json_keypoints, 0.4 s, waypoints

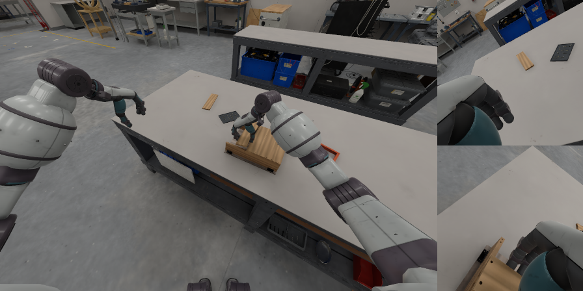R 724 -142 114, -8 -21 -97, 46 86 -22, 56, tips 22 19 153, 30 95 154, 5 96 154. L 684 366 295, 0 0 -100, -97 26 0, 66, tips 21 -15 153, 30 -101 155, 6 -101 154. Base. Head 0 50. Camera 179 0 705, 64 0 -77, 0 -100 0
{"right": {"points": [734.4, -116.7, 231.2, 706.9, -174.4, 122.7, 742.0, -108.7, 105.7], "thumb": [22.1, 18.8, 153.3], "index": [29.7, 95.5, 154.4], "middle": [5.5, 95.8, 154.5]}, "left": {"points": [684.0, 366.2, 414.6, 642.8, 377.1, 294.5, 725.4, 354.9, 294.6], "thumb": [21.2, -15.0, 153.2], "index": [30.0, -101.0, 154.5], "middle": [5.7, -100.9, 154.0]}, "base": [0.0, 0.0, 0.000], "head": [-0.001, 0.874]}

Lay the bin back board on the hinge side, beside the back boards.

{"right": {"points": [733.8, -113.4, 218.0, 712.1, -165.9, 108.0, 740.6, -113.2, 94.3], "thumb": [23.6, 36.7, 151.2], "index": [29.6, 84.7, 152.9], "middle": [5.6, 89.8, 153.1]}, "left": {"points": [684.0, 366.2, 414.6, 642.5, 377.2, 294.6, 725.6, 354.8, 294.7], "thumb": [21.2, -14.7, 153.2], "index": [30.0, -101.2, 154.5], "middle": [5.8, -100.6, 154.0]}, "base": [0.1, 0.2, 0.000]}
